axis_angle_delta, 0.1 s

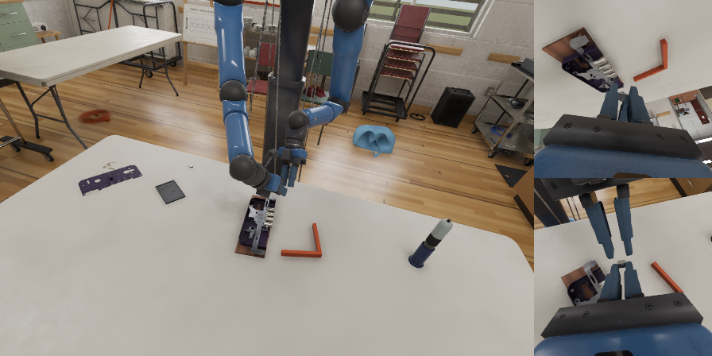R 457 147 128, -55 43 -71, 29 90 33, 12. L 414 158 134, 63 8 -77, 29 90 33, 20. Base. Camera 1111 246 724, -75 -18 -64, -30 95 8

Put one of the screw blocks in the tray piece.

right position: -0.2 -0.3 0.2; rotation: 0.71 -0.67 -0.23 0.3; gripper: 0.0
left position: -0.2 -0.3 0.2; rotation: 0.77 -0.64 0.04 0.3
base: -0.1 -0.1 0.0
